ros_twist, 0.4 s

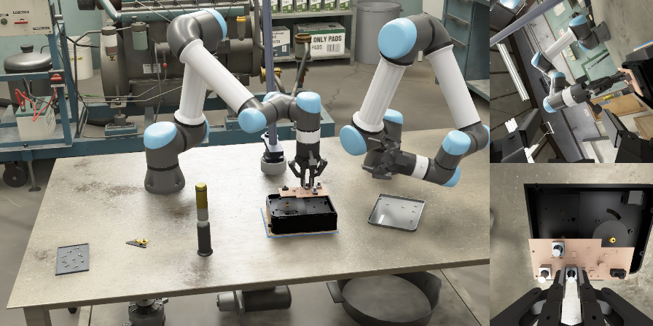R 359 49 125, -1 0 -100, -4 -100 0, 15. L 354 253 205, -25 -93 27, 43 -35 -83, 85. Camera 2127 -376 1045, -90 11 -43, 14 99 -3

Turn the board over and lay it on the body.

right_twist: {linear: {x: -0.001, y: -0.001, z: -0.018}, angular: {x: 0.00, y: 0.00, z: 0.00}}
right_gripper: {position: 0.000}
left_twist: {linear: {x: 0.000, y: 0.000, z: 0.000}, angular: {x: 0.00, y: 0.00, z: 0.00}}
left_gripper: {position: 0.085}
